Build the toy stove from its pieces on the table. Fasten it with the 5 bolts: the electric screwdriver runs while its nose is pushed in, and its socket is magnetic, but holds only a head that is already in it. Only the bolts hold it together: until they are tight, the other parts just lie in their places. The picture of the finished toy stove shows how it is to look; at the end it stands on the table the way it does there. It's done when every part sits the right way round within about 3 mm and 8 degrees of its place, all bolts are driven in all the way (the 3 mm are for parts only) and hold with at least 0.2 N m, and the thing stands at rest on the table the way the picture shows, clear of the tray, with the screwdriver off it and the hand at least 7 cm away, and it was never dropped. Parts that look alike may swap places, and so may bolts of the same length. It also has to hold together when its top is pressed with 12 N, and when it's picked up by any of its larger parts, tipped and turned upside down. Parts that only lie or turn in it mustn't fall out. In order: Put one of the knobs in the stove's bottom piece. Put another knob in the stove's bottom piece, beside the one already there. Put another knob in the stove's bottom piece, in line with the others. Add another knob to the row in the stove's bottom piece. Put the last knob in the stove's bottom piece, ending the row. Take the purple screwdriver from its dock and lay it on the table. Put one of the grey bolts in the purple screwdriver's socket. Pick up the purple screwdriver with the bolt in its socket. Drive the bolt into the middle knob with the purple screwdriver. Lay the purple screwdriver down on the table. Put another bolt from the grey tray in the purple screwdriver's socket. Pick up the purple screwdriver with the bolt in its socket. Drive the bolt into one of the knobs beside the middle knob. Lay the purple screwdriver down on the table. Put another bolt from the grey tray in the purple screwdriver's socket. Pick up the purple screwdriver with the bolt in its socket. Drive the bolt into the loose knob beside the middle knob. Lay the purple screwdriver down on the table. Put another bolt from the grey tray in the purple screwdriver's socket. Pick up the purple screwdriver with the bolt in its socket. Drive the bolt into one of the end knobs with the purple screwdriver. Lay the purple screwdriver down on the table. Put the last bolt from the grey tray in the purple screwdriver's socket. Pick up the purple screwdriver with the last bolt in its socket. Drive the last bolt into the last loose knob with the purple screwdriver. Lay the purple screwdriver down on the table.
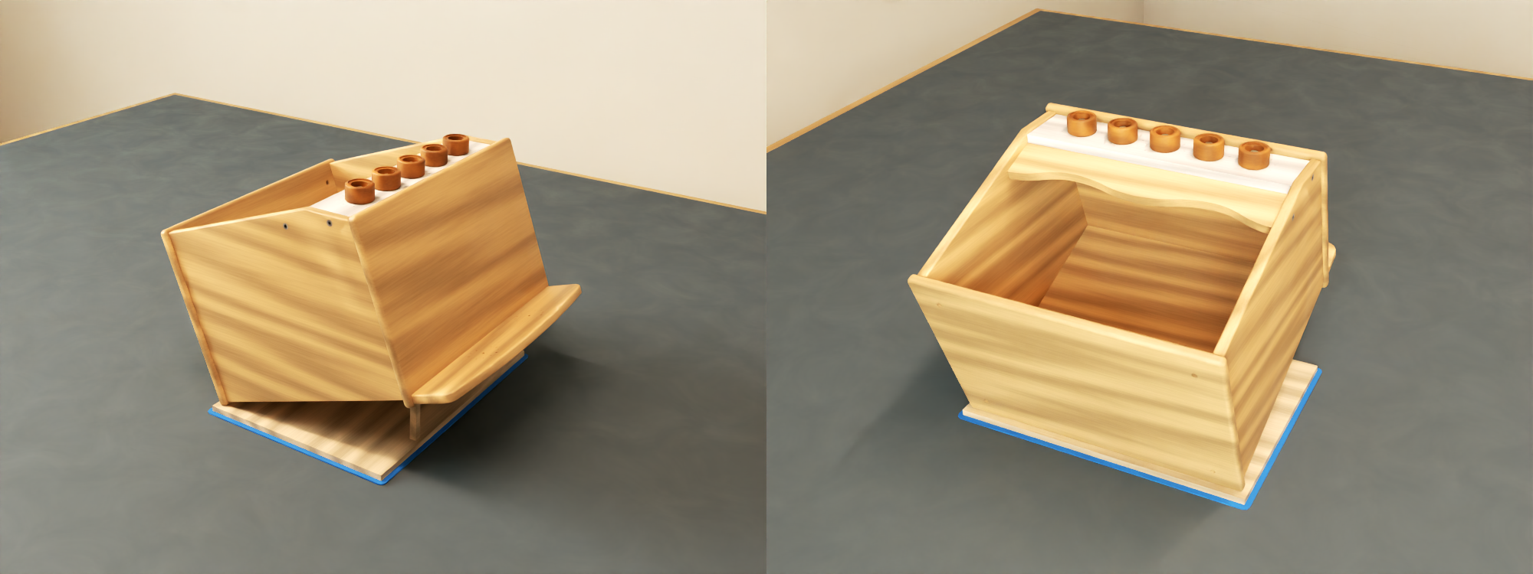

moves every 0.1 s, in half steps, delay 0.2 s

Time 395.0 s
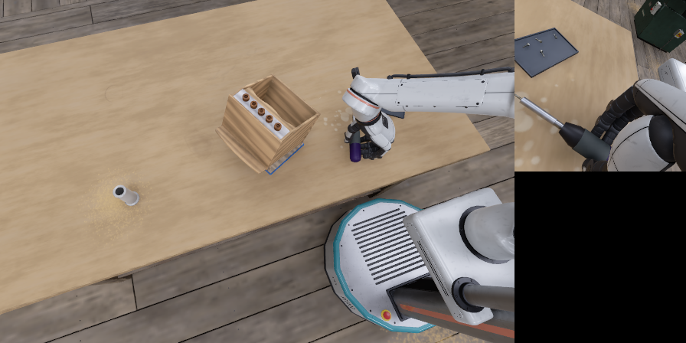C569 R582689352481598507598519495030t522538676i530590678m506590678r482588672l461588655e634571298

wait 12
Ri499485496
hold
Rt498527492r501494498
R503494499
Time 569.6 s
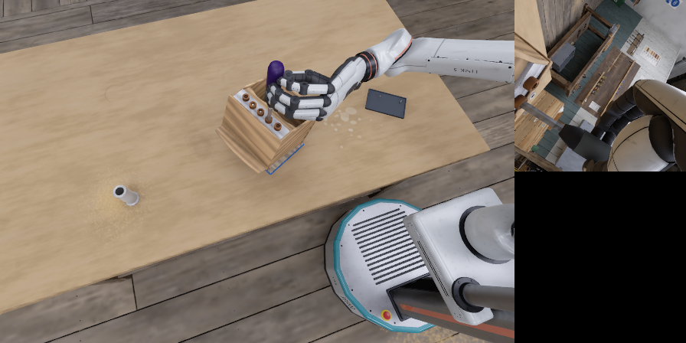C569 R512623348403507523478505403030t521538677i530589678m506589678r482588672l461587655e642568302

hold
hold
Rt502527492
hold
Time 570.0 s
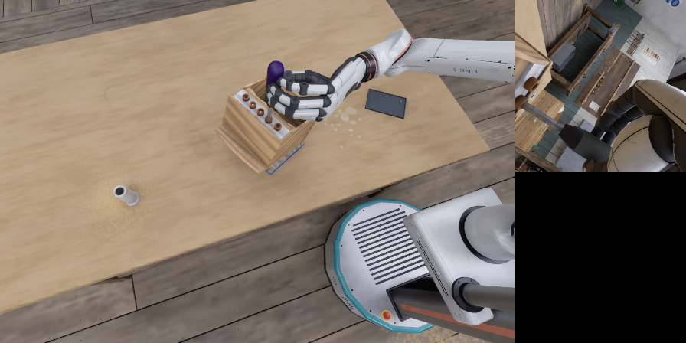C569 R512623348403507523478505403030t521538677i530589678m506589678r482588672l461587655e642568302

hold
hold
hold
R503506499
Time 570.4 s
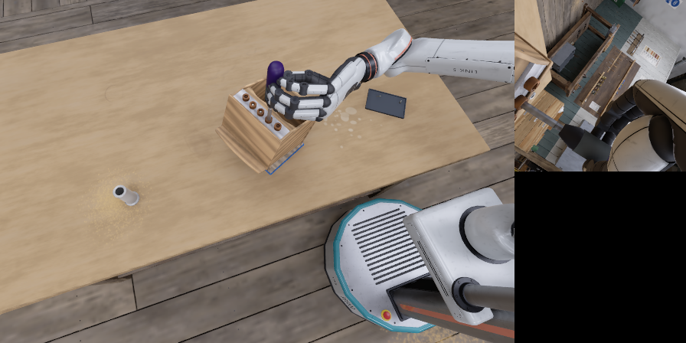C569 R512623348403507523478505403029t521538677i530589678m506589678r482588672l461587655e642568302

hold
hold
hold
hold
